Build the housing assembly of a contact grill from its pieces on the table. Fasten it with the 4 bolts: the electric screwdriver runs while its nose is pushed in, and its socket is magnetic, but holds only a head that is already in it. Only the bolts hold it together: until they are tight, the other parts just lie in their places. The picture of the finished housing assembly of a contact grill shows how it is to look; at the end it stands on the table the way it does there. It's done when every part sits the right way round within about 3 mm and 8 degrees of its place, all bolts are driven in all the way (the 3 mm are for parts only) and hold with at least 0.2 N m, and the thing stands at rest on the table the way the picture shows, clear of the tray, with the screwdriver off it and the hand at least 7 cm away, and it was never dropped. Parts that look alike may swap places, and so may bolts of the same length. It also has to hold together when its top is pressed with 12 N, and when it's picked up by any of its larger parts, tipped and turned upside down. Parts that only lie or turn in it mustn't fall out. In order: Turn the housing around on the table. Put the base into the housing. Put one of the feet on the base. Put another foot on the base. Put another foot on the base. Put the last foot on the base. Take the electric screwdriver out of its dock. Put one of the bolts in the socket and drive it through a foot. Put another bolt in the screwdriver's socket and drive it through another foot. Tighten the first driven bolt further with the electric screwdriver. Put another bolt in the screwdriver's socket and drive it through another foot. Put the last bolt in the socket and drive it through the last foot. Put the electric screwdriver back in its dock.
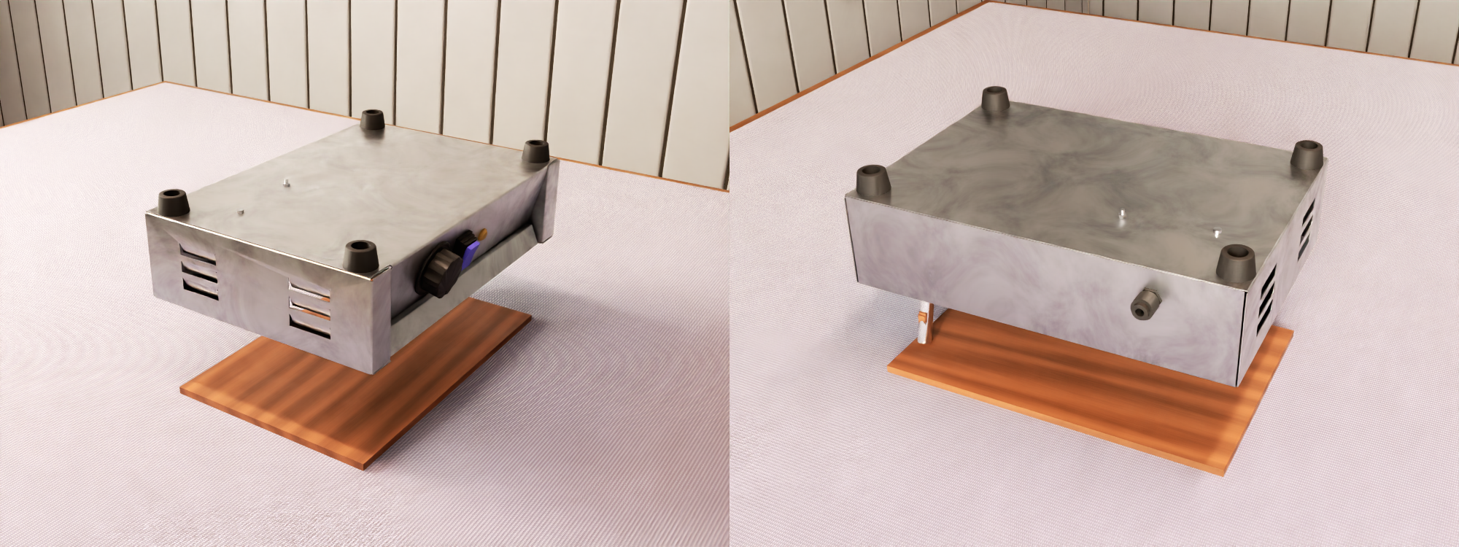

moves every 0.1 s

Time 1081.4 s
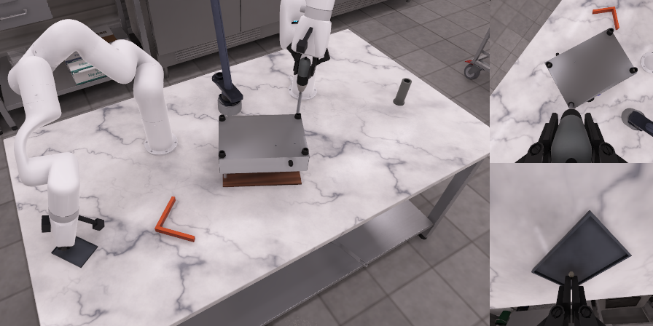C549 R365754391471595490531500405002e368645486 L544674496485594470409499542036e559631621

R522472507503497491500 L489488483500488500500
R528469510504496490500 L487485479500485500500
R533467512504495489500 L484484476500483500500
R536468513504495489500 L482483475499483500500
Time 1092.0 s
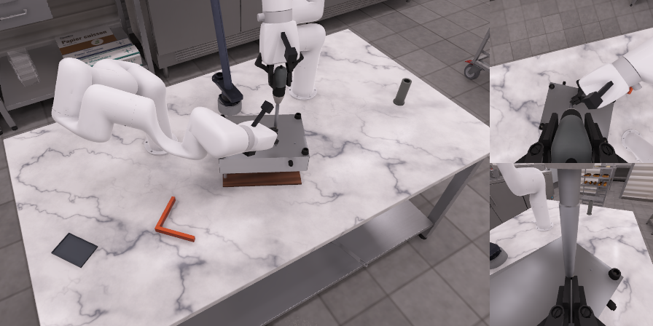C549 R521707463556550566577499436002e387655451 L524661465509594467404500473036e554622585

hold
L501499500
hold
L499499500
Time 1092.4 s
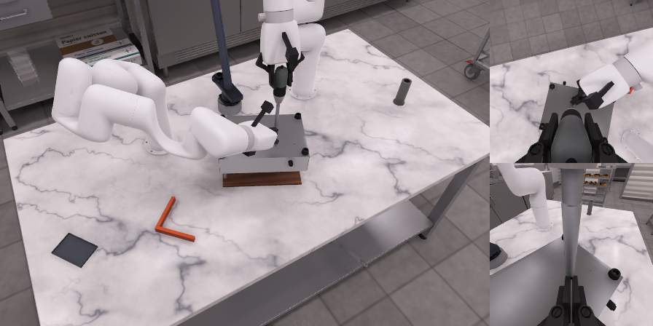C549 R521707463556550566577499436002e387655451 L524661465508594467404499473036e554622585

hold
L500499499
hold
L501499499
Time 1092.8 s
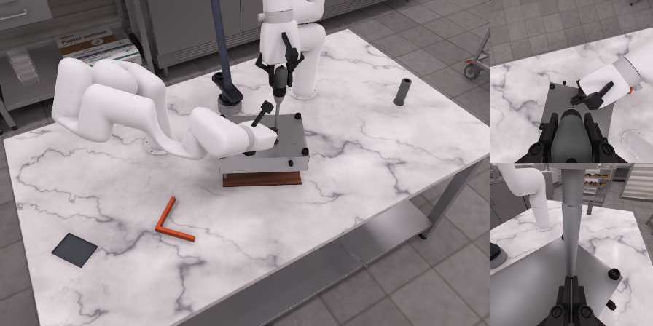C549 R521707463556550566577499436002e387655451 L524661465509594467404499473036e554622585

hold
hold
L500499502
hold
L499499500
